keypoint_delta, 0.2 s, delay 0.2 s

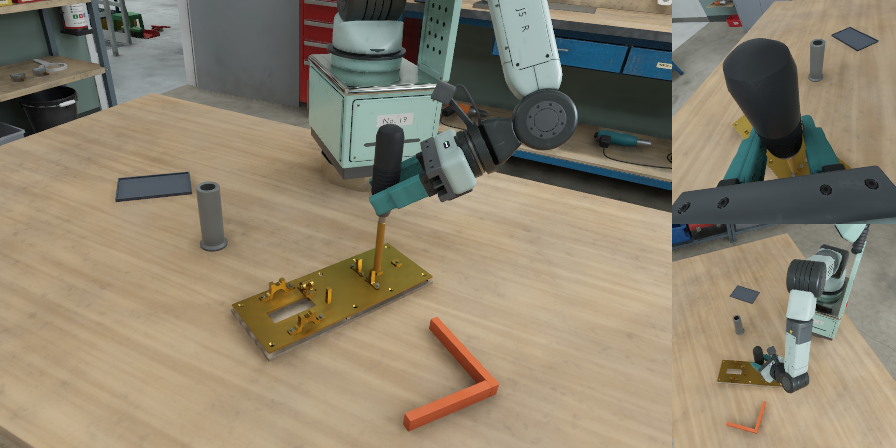R 76 326 603, -85 53 6, 6 -2 100, 41. Camera 506, 2 53 85, 100 -4 0

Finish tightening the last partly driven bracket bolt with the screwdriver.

R503512496503500539498501459
